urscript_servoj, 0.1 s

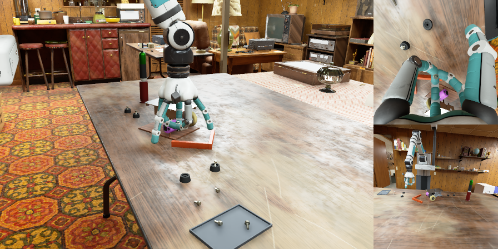R joints 9 42 109 1 29 -111, 547 -78 114, -1 1 -100, -18 98 1, 0, tips 0 -6 132, 89 -29 145, 5 7 132, -6 7 133, -89 -29 145. Torso joints 755. Base. Camera 230 -858 437, 38 86 -35, 92 -40 0
servoj([0.1641, 0.7250, 1.9100, 0.0136, 0.5110, -1.9309])
rq_move(255)
set_thumb([0.000, -0.006, 0.132])
set_index([0.089, -0.029, 0.145])
set_middle([0.005, 0.007, 0.132])
set_ring([-0.006, 0.007, 0.133])
set_little([-0.089, -0.029, 0.145])
set_torso([0.755])
set_base([0.000, 0.000, 0.0000])

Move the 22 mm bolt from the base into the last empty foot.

servoj([0.2277, 0.8203, 1.8721, -0.0084, 0.4477, -1.8880])
set_thumb([-0.001, 0.008, 0.119])
set_middle([-0.006, -0.005, 0.117])
set_ring([0.003, -0.003, 0.124])
set_base([0.000, 0.000, -0.0007])
